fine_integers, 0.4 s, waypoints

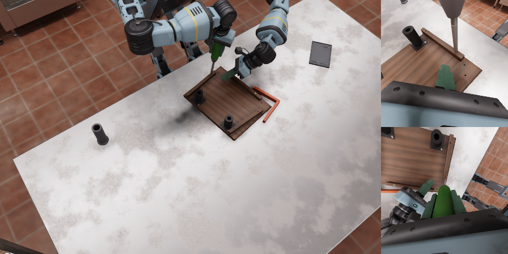R 445 -69 948, -6 -3 -100, -84 -54 7, 33. L 491 -44 805, -35 -68 -65, -68 66 -32, 0. Base. Camera 1117 -696 1961, -39 29 -88, 59 81 1
44460,-6897,94816,27035,-14790,-600,3272,49061,-4436,80522,7787,-22753,7698,0,0,0,0

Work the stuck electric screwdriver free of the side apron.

44663,-6864,94713,27180,-14875,-231,2,49154,-4454,79934,7792,-22745,7694,22,3,5,2
